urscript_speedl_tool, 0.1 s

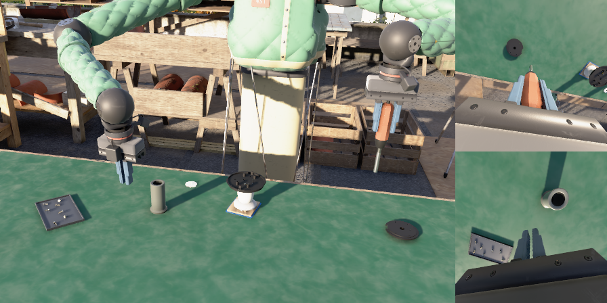R -252 559 1014, 4 100 8, 92 0 -38, 7. L 393 386 995, 0 100 0, -98 0 19, 29. Base. Camera 668, 1 42 91, 100 -3 0

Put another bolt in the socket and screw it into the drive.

speedl(in_tool([-0.118, -0.202, 0.053, 0.01, 0.05, 0.00]), a=5) # right
rq_move(235) # right
speedl(in_tool([0.000, 0.000, 0.000, 0.00, 0.00, 0.00]), a=5) # left
rq_move(255) # left
set_base([0.000, 0.000, 0.00])
